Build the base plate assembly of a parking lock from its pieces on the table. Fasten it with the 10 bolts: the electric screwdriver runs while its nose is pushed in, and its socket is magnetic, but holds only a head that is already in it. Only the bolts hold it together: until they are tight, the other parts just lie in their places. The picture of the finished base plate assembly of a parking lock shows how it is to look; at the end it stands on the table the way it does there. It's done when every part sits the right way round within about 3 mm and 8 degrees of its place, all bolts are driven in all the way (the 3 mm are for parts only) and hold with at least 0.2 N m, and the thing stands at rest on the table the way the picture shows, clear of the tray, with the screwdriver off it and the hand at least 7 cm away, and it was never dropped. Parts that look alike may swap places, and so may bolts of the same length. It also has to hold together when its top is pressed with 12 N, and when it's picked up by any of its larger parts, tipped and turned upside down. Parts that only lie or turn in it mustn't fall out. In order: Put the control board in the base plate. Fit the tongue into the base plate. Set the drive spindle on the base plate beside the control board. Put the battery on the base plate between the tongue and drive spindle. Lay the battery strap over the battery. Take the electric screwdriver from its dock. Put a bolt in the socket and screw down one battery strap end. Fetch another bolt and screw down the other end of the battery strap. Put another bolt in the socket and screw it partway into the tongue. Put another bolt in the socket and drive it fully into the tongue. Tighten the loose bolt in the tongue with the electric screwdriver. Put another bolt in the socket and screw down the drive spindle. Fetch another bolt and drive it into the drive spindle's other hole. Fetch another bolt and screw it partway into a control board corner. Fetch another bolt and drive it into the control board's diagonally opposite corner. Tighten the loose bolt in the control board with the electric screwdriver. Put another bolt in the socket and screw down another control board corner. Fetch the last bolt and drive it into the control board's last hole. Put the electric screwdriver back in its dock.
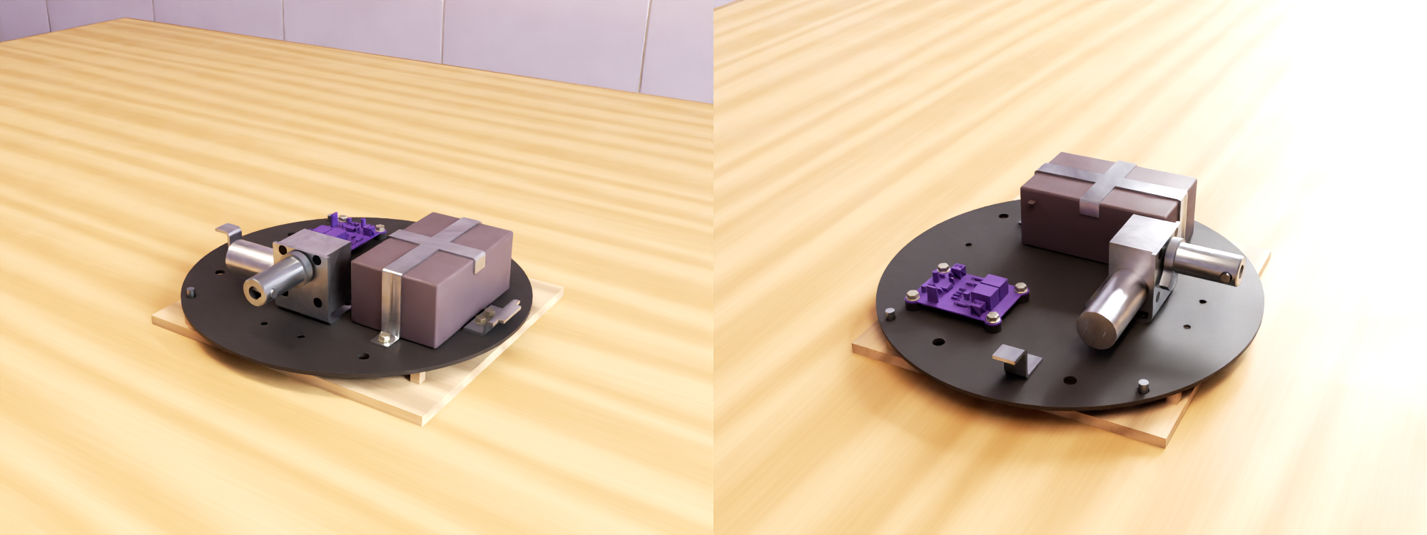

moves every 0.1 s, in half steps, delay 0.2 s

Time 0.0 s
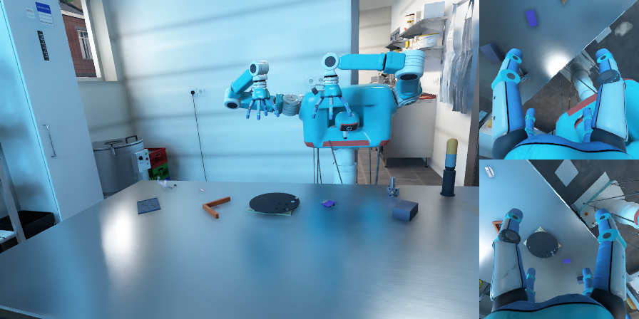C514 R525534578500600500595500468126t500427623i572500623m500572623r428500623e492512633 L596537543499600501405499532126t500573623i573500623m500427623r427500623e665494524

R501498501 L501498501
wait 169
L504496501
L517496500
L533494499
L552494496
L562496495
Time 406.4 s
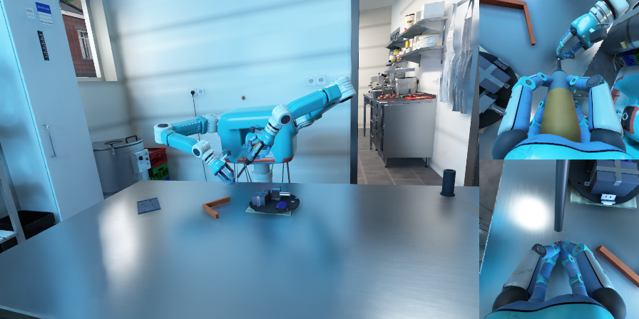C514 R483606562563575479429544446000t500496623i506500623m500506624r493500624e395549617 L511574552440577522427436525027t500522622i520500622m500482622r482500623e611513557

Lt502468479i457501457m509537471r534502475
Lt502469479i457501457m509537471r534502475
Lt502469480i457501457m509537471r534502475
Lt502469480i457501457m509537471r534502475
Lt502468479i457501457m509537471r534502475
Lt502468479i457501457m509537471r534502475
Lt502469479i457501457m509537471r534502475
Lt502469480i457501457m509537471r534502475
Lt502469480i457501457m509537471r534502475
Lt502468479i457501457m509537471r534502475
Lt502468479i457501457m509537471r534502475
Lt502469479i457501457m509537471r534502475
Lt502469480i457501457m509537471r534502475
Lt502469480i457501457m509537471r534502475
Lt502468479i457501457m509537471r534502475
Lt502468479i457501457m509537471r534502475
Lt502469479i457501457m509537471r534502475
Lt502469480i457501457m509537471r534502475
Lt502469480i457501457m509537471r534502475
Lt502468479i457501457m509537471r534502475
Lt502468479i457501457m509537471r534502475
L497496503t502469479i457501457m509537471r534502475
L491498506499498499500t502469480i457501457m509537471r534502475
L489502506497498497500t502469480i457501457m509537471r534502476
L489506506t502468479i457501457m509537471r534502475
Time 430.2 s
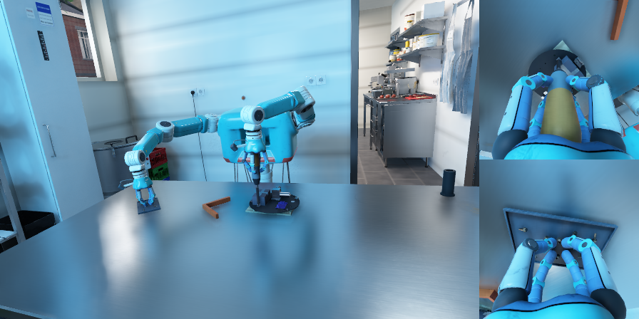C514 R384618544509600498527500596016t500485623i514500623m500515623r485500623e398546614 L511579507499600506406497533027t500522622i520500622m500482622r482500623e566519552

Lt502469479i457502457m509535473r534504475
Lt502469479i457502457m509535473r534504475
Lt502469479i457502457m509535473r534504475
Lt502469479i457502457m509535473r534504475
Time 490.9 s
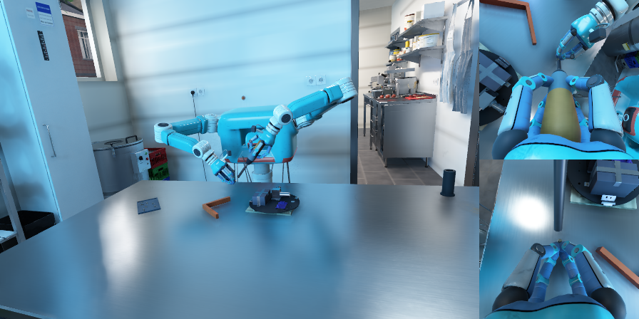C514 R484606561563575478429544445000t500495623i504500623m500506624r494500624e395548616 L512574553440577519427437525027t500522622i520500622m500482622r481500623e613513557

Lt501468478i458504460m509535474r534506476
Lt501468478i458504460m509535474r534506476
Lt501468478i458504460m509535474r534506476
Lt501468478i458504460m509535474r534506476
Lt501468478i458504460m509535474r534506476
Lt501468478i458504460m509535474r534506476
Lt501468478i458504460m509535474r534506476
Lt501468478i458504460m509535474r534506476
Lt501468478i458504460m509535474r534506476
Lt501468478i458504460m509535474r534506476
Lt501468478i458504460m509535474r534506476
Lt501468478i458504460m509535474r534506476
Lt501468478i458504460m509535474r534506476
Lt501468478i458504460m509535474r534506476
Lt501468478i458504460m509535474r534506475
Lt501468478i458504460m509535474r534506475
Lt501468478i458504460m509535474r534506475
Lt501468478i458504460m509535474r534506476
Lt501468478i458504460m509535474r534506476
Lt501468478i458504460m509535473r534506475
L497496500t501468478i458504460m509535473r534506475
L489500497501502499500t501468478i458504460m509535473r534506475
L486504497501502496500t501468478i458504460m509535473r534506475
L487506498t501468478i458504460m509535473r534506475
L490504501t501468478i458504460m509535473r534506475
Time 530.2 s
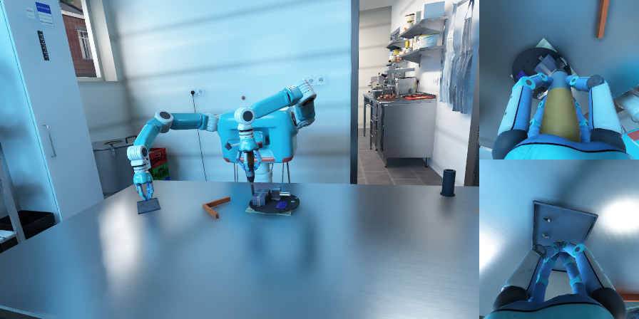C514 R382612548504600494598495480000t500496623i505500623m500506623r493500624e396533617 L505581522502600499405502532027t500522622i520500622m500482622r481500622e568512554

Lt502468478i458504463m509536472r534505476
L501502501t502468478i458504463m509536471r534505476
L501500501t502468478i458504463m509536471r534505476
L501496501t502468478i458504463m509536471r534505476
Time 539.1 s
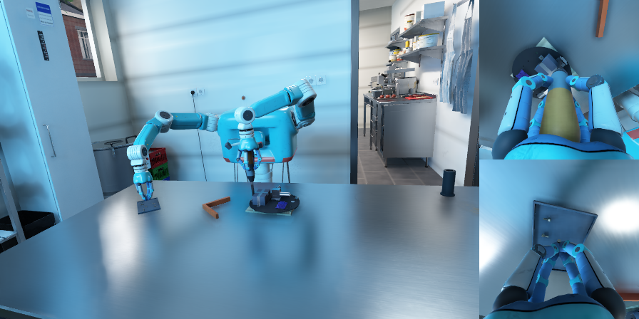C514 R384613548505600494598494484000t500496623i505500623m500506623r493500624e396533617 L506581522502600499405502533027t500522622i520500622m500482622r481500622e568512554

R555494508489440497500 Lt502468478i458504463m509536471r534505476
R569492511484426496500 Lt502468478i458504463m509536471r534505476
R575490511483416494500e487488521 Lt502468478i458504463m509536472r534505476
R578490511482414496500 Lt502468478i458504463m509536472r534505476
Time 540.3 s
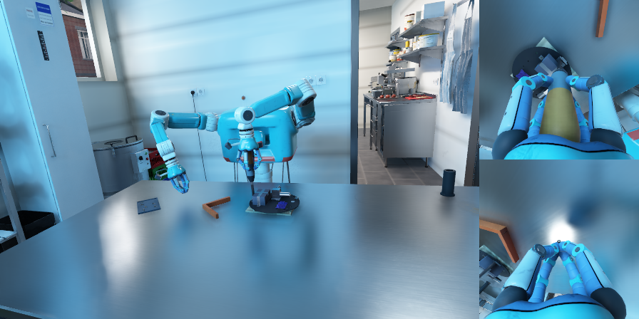C514 R430609553532593482501518598000t500496623i505500623m500506623r493500624e389533626 L506581522502600499405502533027t500522622i520500622m500482622r481500622e568511554

R580494514462418501500 L500478503t502468478i458504463m509536472r534505476
R582492512460420502500 L496460501t502468478i458504463m509536472r534505476
R581492511458422502500 L493442504t502468478i458504462m509536472r534505476
R579492512455424505500 L496442516501500507500t502468478i458504462m509536471r534505476e510472513
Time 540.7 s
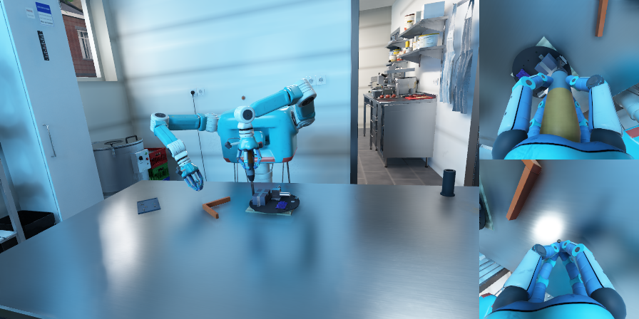C514 R448608556543588480446542572000t500496623i505500623m500506623r493500624e390536625 L505577522502600499405502532027t500522622i520500622m500482622r481500622e568510554

R579492515452424505500 L505450531507500518500t502468478i458504463m509536472r534505476
R579492515452426505500 L519470548511500531500t502468478i458504463m509536472r534505476
R579494512449426505500 L530492565514500543500t502468478i458504462m509536471r534505476
R576496509450430504500e514524478 L536506574518500550500t502468478i458504462m509536471r534505476
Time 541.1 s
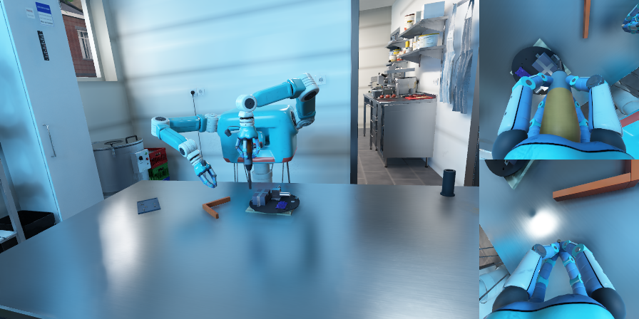C514 R466607559552582477418555513000t500496623i505500623m500506623r493500624e391542622 L506568529489599504406488532027t500522622i520500622m500482622r481500622e578505556

R569494511456436504500 L535506578518500553500t502468478i458504463m509536472r534505476e632524503
R555494510465448504500 L530508574516500548500t502468478i458504463m509536472r534505476
R538492507473464501500 L523508570515500544500t502468478i458504463m509536472r534505476
R523498506483480500500 L515518552511500531500t502468478i458504463m509536472r534505476
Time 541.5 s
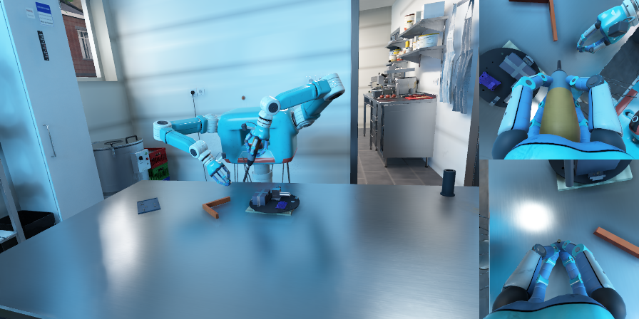C514 R482607561561576478425547453000t500496623i505500623m500506623r493500624e395546617 L512570547450585516420448528027t500522622i520500622m500482622r481500622e605509556

L501518527507500516500t502468478i458504463m509536472r534505476
R501498501500498500500 L493514513503500506500t502468478i458504463m509536471r534505476
Lt502468478i458504463m509536471r534505476
Lt502468478i458504463m509536471r534505476
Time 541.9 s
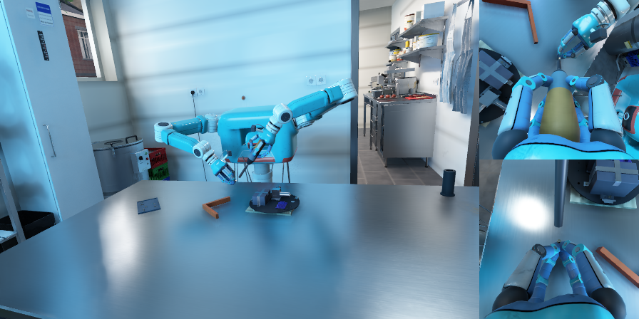C514 R484607561563575478428544446000t500496623i505500623m500506623r493500624e396547616 L512574552441578519426438525027t500522622i520500622m500482622r481500622e613515556

Lt502468478i458504463m509536472r534505476
Lt502468478i458504463m509536472r534505476
Lt502468478i458504463m509536471r534505476
Lt502468478i458504463m509536471r534505476
Lt502468478i458504463m509536471r534505476
Lt502468478i458504463m509536472r534505476
Lt502468478i458504463m509536472r534505476
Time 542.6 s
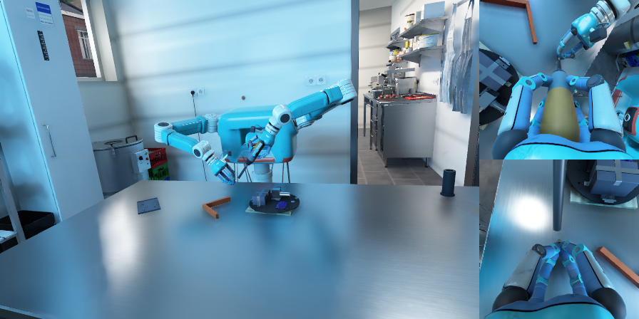C514 R484607561563575479428544446000t500496623i505500623m500506623r493500624e396548616 L512574552441578520426438525027t500522622i520500622m500482622r481500622e613515556

Lt502468478i458504463m509536471r534505476
Lt502468478i458504463m509536471r534505476
Lt502468478i458504463m509536471r534505476
Lt502468478i458504463m509536472r534505476
Lt502468478i458504463m509536472r534505476
Lt502468478i458504463m509536471r534505476
Lt502468478i458504463m509536471r534505476
Lt502468478i458504463m509536471r534505476
Lt502468478i458504463m509536472r534505476
Lt502468478i458504463m509536472r534505476
Lt502468478i458504463m509536471r534505476
Lt502468478i458504463m509536471r534505476
Lt502468478i458504463m509536471r534505476
Lt502468478i458504463m509536472r534505476
Lt502468478i458504463m509536472r534505476
Lt502468478i458504463m509536471r534505476
Lt502468478i458504463m509536471r534505476
Lt502468478i458504463m509536471r534505476
Lt502468478i458504463m509536472r534505476
Lt502468478i458504463m509536472r534505476
Lt502468478i458504463m509536471r534505476
Lt502468478i458504463m509536471r534505476
Lt502468478i458504463m509536471r534505476
Lt502468478i458504463m509536472r534505476
L497498503t502468478i458504463m509536472r534505476
L490504501t502468478i458504463m509536471r534505476
L487506501t502468478i458504463m509536471r534505476
L487506501t502468478i458504463m509536471r534505476
R500494503 L491504503t502468478i458504463m509536472r534505476
L497504503t502468478i458504463m509536472r534505476
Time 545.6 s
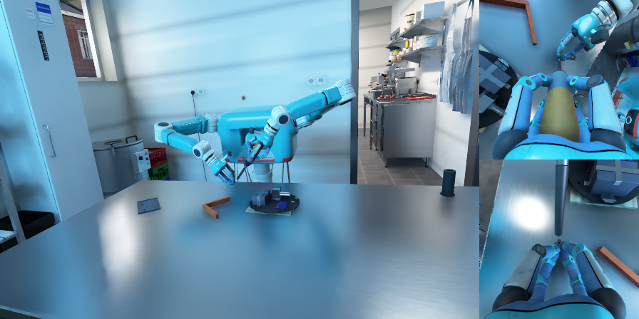C514 R484607561563575479428544446000t500496623i505500623m500506623r493500624e396548616 L510576552441578520426438525027t500522622i520500622m500482622r481500622e610515555

L497502503t502468478i458504463m509536471r534505476
Lt502468478i458504463m509536471r534505476
L499496504503496500500t502468478i458504463m509536471r534505476
L499496504507490499500t502468478i458504463m509536472r534505476e494490503
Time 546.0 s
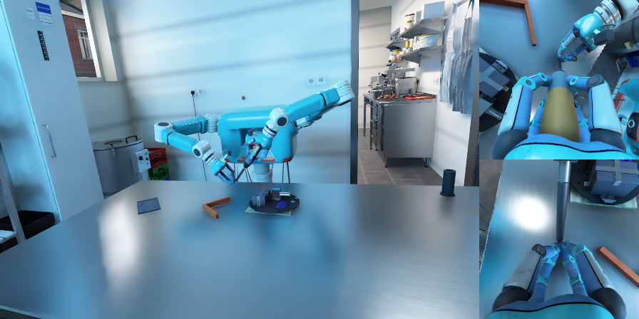C514 R484606561563575479428544446000t500496623i505500623m500506623r493500624e395547616 L509578552441578520426438525027t500522622i520500622m500482622r481500622e609516554

L499498504517476495500t502468478i458504463m509536471r534505476
L499498501530460490500t502468478i458504463m509536471r534505476
L500496503535450488500t502468478i458504463m509536471r534505476
L500494503535448488500t502468478i458504463m509536472r534505476
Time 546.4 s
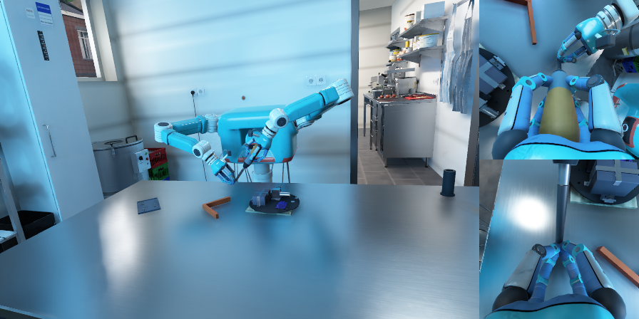C514 R483606561563575479428544446000t500496623i505500623m500506623r493500624e395547616 L508578553441578519422438509027t500522622i520500622m500482622r481500622e608513555

L500494503535450488500t502468478i458504463m509536472r534505476
L500496503535450488500t502468478i458504463m509536472r534505476
L499496501537448486500t502468478i458504463m509536471r534505476e483472511
L499494504538446488500t502468478i458504463m509536472r534505476
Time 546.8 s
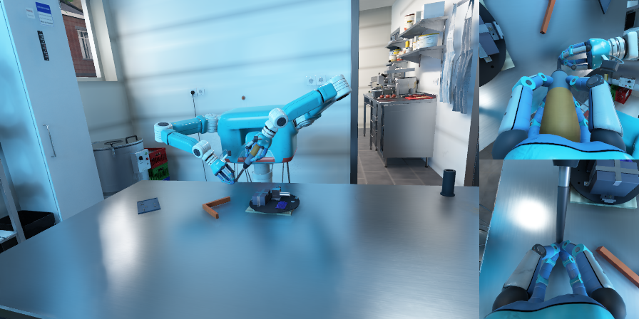C514 R484606561563575479428544446000t500496623i505500623m500506623r493500624e395547616 L508578553441579518424453456027t500522622i520500622m500482622r481500622e606509557

L499494501538444488500t502468478i458504463m509536472r534505476
L501494501540444486500t502468478i458504463m509536472r534505476
L500496503517476495500t502468478i458504463m509536472r534505476
L500496503483522505500t502468478i458504463m509536472r534505476
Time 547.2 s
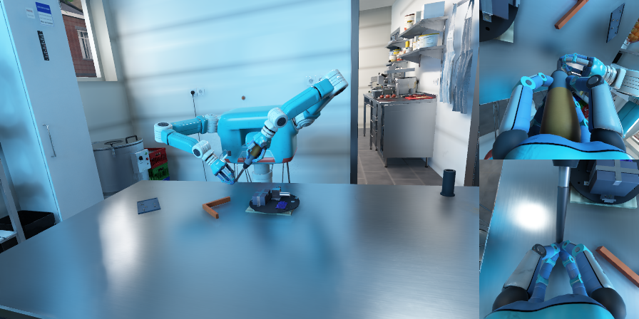C514 R484606561563575479428544446000t500496623i505500623m500506623r493500624e395547616 L508578553442579517447479418027t500522622i520500622m500482622r482500622e602503559

L501496501465548512500t502468478i458504463m509536472r534505476
L503496500460556514500t502468478i458504463m509536472r534505476
L501498501460556514500t502468478i458504463m509536472r534505476
L501498501460554514500t502468478i458504463m509536472r534505476
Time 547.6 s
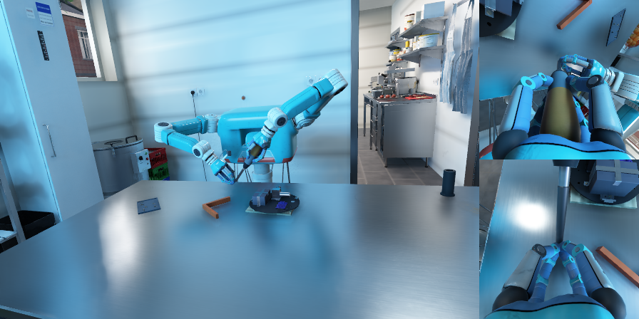C514 R484606561563575479428544446000t500496623i505500623m500506623r493500624e395547616 L508578553441579517432464436027t500522622i520500622m500482622r481500622e604506558

L503496503460554514500t502468478i458504463m509536472r534505476
L501496501462556515500t502468478i458504463m509536472r534505476e511520492
R499498501 L501496501462556515500t502468478i458504462m509536471r534505476
L503496500460554514500t502468478i458504463m509536472r534505476
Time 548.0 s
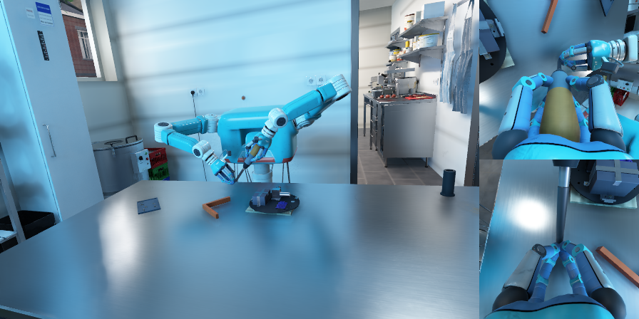C514 R484606561563575479428544446000t500496623i505500623m500506623r493500624e395547616 L508578553441579518419444482027t500522622i520500622m500482622r481500622e607512555

R497500503 L503496500460554514500t502468478i458504463m509536472r534505476
R496500504 L501496499462554515500t502468478i458504463m509536472r534505476
R494502506 L500496500462554515500t502468478i458504462m509536471r534505476
R493504504 L500494500462554512500t502468478i458504462m509536471r534505476
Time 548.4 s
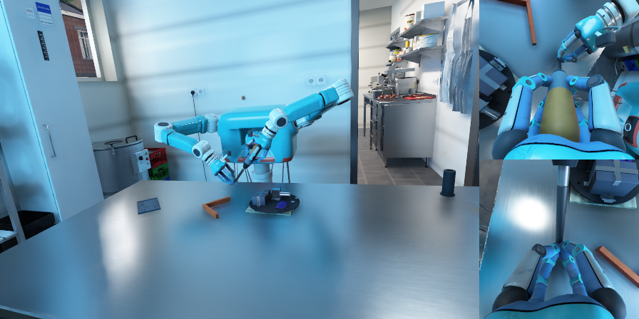C514 R483606561563575478429544446000t500496623i505500623m500506623r493500624e395547617 L508578552441578520432438539027t500522622i520500622m500482622r481500622e609517554

R490508504 L501494499465552512500t502468478i458504462m509536471r534505476
R486512506 L503494500467546512500t502468478i458504462m509536471r534505476
R482508507 L501494501477530508500t502468478i458504463m509536472r534505476
R477506508 L500494503490512504500t502468478i458504463m509536472r534505476
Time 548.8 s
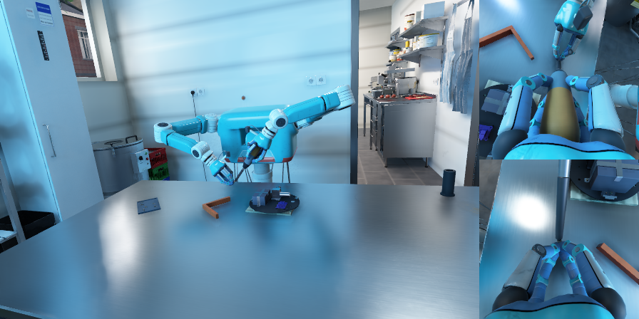C514 R481609562563575479428544446000t500496623i505500623m500506623r493500624e394549618 L508578552441578522460449576027t500522622i520500622m500482622r481500622e610522552

R474504511 L500496503t502468478i458504462m509536471r534505476
R473500512 L500496503500500500500t502468478i458504462m509536471r534505476
R480498508 Lt502468478i458504462m509536471r534505476
R491498506 Lt502468478i458504462m509536471r534505476
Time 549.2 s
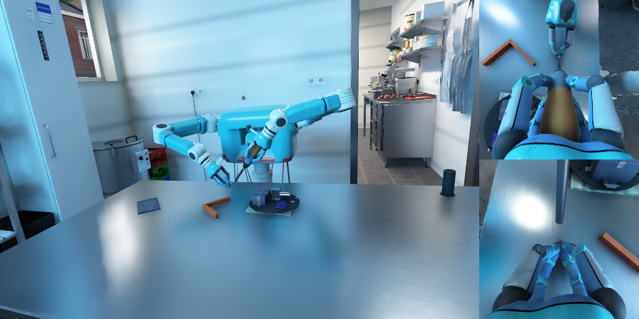C514 R475610564563575479428544446000t500496623i505500623m500506623r493500624e391550622 L508578552441578521465451580027t500522622i520500622m500482622r481500622e610523552

Lt502468478i458504462m509536471r534505476
Lt502468478i458504462m509536471r534505476
Lt502468478i458504462m509536471r534505476
Lt502468478i458504462m509536471r534505476
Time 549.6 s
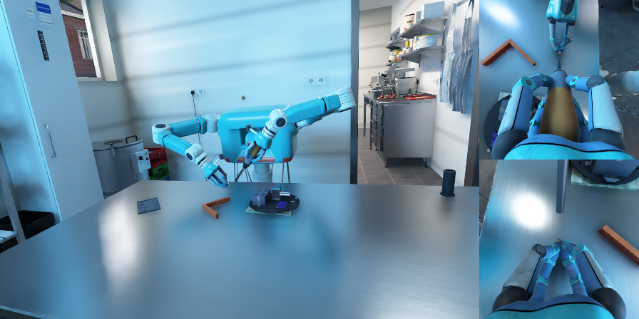C514 R474610564563575479428544446000t500496623i505500623m500506623r493500624e390550623 L508578552441578521465451580027t500522622i520500622m500482622r481500622e610523552

Lt502468478i458504462m509536471r534505476
Lt502468478i458504462m509536471r534505476
Lt502468478i458504462m509536471r534505476
Lt502468478i458504462m509536471r534505476
Lt502468478i458504462m509536471r534505476
Lt502468478i458504462m509536471r534505476
Lt502468478i458504462m509536471r534505476
Lt502468478i458504462m509536471r534505476
Lt502468478i458504462m509536471r534505476
Lt502468478i458504462m509536471r534505476
Lt502468478i458504462m509536471r534505476
Lt502468478i458504462m509536471r534505476
Lt502468478i458504462m509536471r534505476
Lt502468478i458504462m509536471r534505476
Lt502468478i458504462m509536471r534505476
Lt502468478i458504462m509536471r534505476
Lt502468478i458504462m509536471r534505476
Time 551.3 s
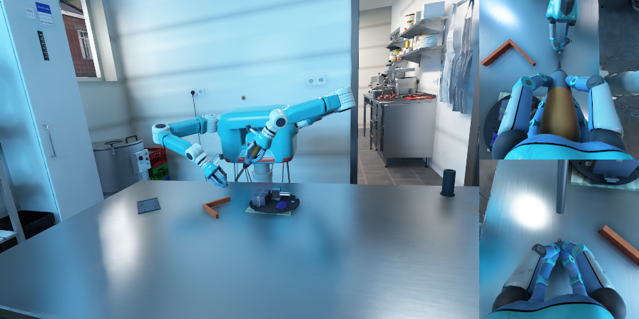C514 R474610564563575479428544446000t500496623i505500623m500506623r493500624e390550623 L508578552441578521465451580027t500522622i520500622m500482622r481500622e610523552

Lt502468478i458504462m509536471r534505476
Lt502468478i458504462m509536471r534505476
Lt502468478i458504462m509536471r534505476
Lt502468478i458504462m509536471r534505476
Lt502468478i458504462m509536471r534505476
Lt502468478i458504462m509536471r534505476
L503496503501498499500t502468478i458504462m509536471r534505476
L507492501510488496500t502468478i458504462m509536471r534505476e503488506
L510488502517474495500t502468478i458504462m509536471r534505476
L510484502526462492500t502468478i458504462m509536471r534505476
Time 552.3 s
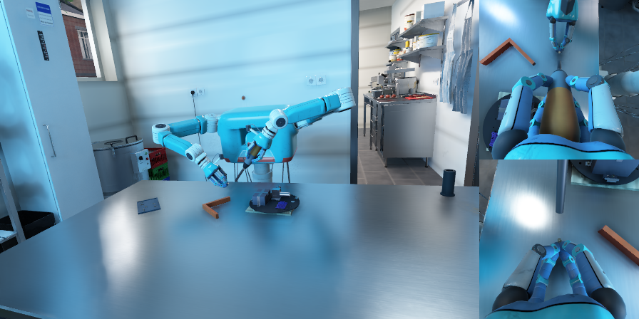C514 R474610564563575479428544446000t500496623i505500623m500506623r493500624e390550623 L509578552442578522459448575027t500522622i520500622m500482622r481500622e610522552

L513484502531456489500t502468478i458504462m509536471r534505476
L514486500533454490500t502468478i458504462m509536471r534505476
L513486502530456490500t502468478i458504462m509536471r534505476
L511488503526464492500t502468478i458504462m509536471r534505476
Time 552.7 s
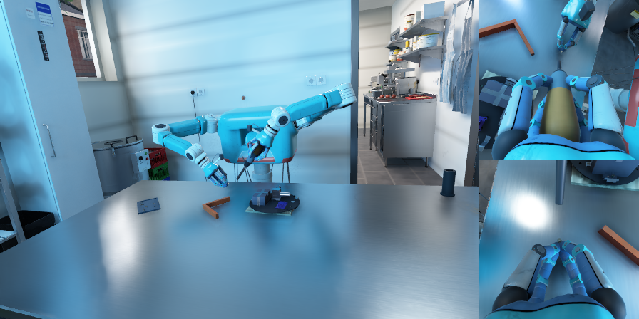C514 R474610564563575479428544446000t500496623i505500623m500506623r493500624e390550623 L511576552441578520437439548027t500522622i520500622m500482622r481500622e612518555

L508488503518476493500t502468478i458504462m509536471r534505476
L504492501510488496500t502468478i458504462m509536471r534505476
Lt502468478i458504462m509536471r534505476
Lt502468478i458504462m509536471r534505476
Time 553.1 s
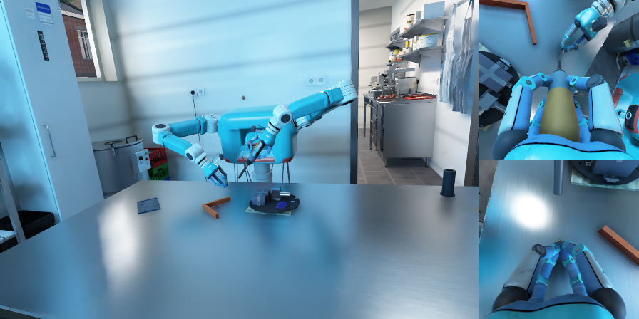C514 R474610564563575479428544446000t500496623i505500623m500506623r493500624e390550623 L513574552441578520426437525027t500522622i520500622m500482622r481500622e613516556

Lt502468478i458504462m509536471r534505476
Lt502468478i458504462m509536471r534505476
Rt500515490i478500484m500478484r523500484 Lt502468478i458504462m509536471r534505476
R511496497t500517488i476500482m500475482r525500482 Lt502468478i458504462m509536471r534505476
R526496495i475500482 Lt502468478i458504462m509536471r534505476
R530492493499500501500r526500482 Lt502468478i458504462m509536471r534505476
R527490493 Lt502468478i458504462m509536471r534505476
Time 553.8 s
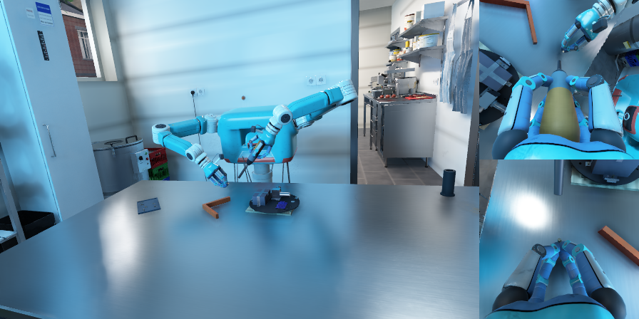C514 R476610564563575479429545446000t500496623i505500623m500506623r493500624e391550621 L513574552441578520426437526027t500522622i520500622m500482622r481500622e613516556

R523486495 Lt502468478i458504462m509536471r534505476
R517486495 Lt502468478i458504462m509536471r534505476
R516486496 Lt502468478i458504462m509536471r534505476
R514486497 Lt502468478i458504462m509536471r534505476
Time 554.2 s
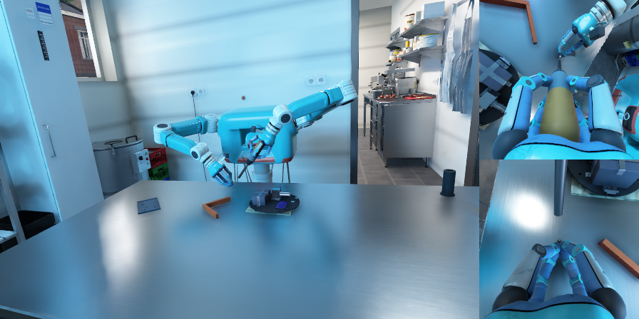C514 R482608562562575478428544446000t500496623i505500623m500506623r494500624e394549618 L513574552441578520426437526027t500522622i520500622m500482622r481500622e613516556

R510490499 Lt502468478i458504462m509536471r534505476
Lt502468478i458504462m509536471r534505476
Lt502468478i458504462m509536471r534505476
Lt502468478i458504462m509536471r534505476
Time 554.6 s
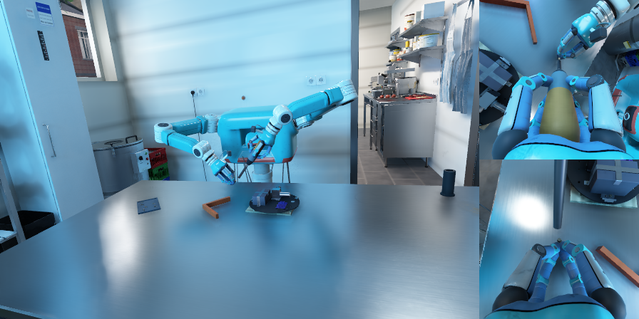C514 R484607561562575478428544446000t500496623i505500623m500506623r494500624e395548616 L513574552441578520426437526027t500522622i520500622m500482622r481500622e613516556

Lt502468478i458504462m509536471r534505476
Lt502468478i458504462m509536471r534505476
Lt502468478i458504462m509536471r534505476
Lt502468478i458504462m509536471r534505476
Lt502468478i458504462m509536471r534505476
Lt502468478i458504462m509536471r534505476
Lt502468478i458504462m509536471r534505476
Lt502468478i458504462m509536471r534505476
Lt502468478i458504462m509536471r534505476
Lt502468478i458504462m509536471r534505476
Lt502468478i458504462m509536471r534505476
Lt502468478i458504462m509536471r534505476
Lt502468478i458504462m509536471r534505476
Lt502468478i458504462m509536471r534505476
Lt502468478i458504462m509536471r534505476
Lt502468478i458504462m509536471r534505476
Lt502468478i458504462m509536471r534505476
Lt502468478i458504462m509536471r534505476
Lt502468478i458504462m509536471r534505476
Lt502468478i458504462m509536471r534505476
Lt502468478i458504462m509536471r534505476
Lt502468478i458504462m509536471r534505476
Lt502468478i458504462m509536471r534505476
Lt502468478i458504462m509536471r534505476
Lt502468478i458504462m509536471r534505476
Lt502468478i458504462m509536471r534505476
Lt502468478i458504462m509536471r534505476
L500498503t502468478i458503462m509536471r534505476
L494502503t502468478i458503462m509536471r534505476
L489504503t502468478i458503462m509536471r534505476
L487504501t502468478i458503462m509536471r534505476
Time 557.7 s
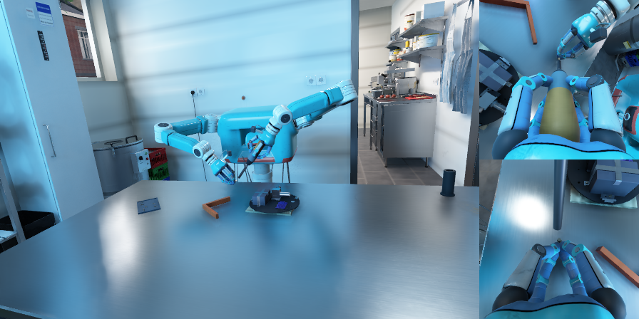C514 R484607561562575478428544446000t500496623i505500623m500506623r494500624e395548616 L512575552441578520426437526027t500522622i520500622m500482622r481500622e613516556

L490504501t502468478i458503462m509536471r534505476e486494497
R501494501 L491504503t502468478i458503462m509536471r534505476
L493500504t502468478i458503462m509536471r534505476
L497500503t502468478i458503462m509536471r534505476
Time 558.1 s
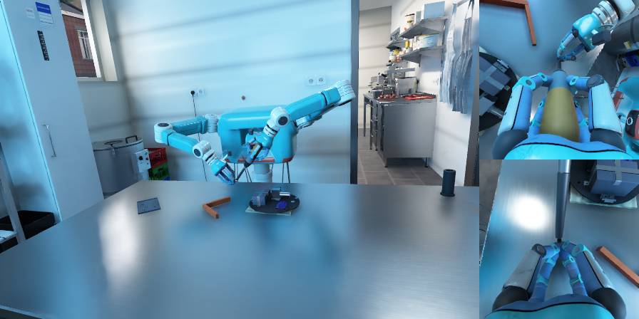C514 R484607561562575478428544446000t500496623i505500623m500506623r494500624e395548616 L509577552441578520426437526027t500522622i520500622m500482622r481500622e610515555

L500500503500496500500t502468478i458503462m509536472r534505476
L499500504504490499500t502468478i458503462m509536472r533505476
L499498504513482496500t502468478i458503462m509536471r533505476
R501496501 L499498504526466492500t502468478i458503462m509536471r533505476
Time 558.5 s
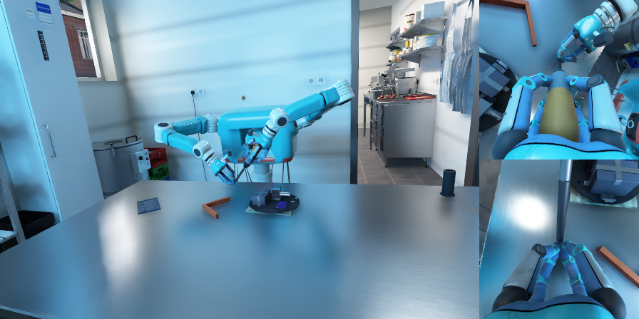C514 R483607561562575478428544446000t500496623i505500623m500506623r494500624e395548616 L509577552440578519425437522027t500522622i520500622m500482622r481500622e609515555

L499498504534454489500t502468478i458503462m509536471r533505476
L499496504535450488500t502468478i458503462m509536472r533505477
L499496504535448488500t502468478i458503462m509536472r533505477
L499496504537448486500t502468478i458503462m509536472r533505477
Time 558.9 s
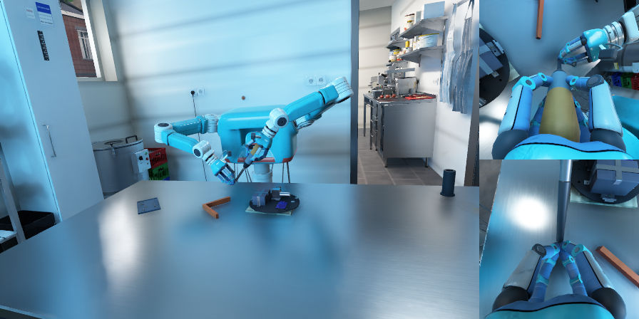C514 R483607561562575478428544446000t500496623i505500623m500506623r493500624e395548616 L509577553440578518420443484027t500522622i520500622m500482622r482500622e607511556

L500496503537450486500t502468478i458503462m509536472r533505477
L499496501538448488500t502468478i458503462m509536472r533505477
L500496503538444488500t502468478i458503462m509536472r533505477e483472511
L500496503540444486500t502468478i458503462m509536472r533505477
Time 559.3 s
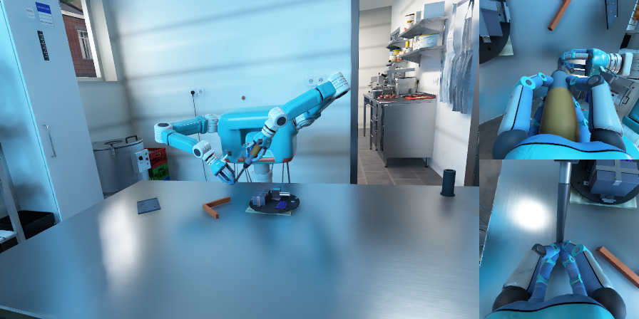C514 R484607561562575478428544446000t500496623i505500623m500506623r494500624e395548616 L508577553441579518430462439027t500522622i520500622m500482622r482500622e605507557

L499496501527460490500t502468478i458503462m509536472r533505477
L500496500496504501500t502468478i458503462m509536472r533505477
L501496501470540510500t502468478i458503462m509536472r533505477
L504498501462554512500t502468478i458503462m509536472r533505477
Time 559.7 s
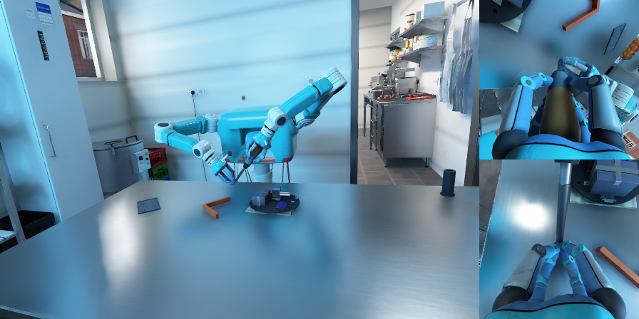C514 R484607561562575478428544446000t500496623i505500623m500506623r494500624e396548616 L508577553442580517445477420027t500522622i520500622m500482622r482500622e603503559

L503496500460556514500t502468478i458503462m509536472r533505477
L500496500462554515500t502468478i458503462m509536472r533505477
L501496501462554515500t502468478i458503462m509536472r533505477
L501496501460554514500t502468478i458503462m509536472r533505477e510520493
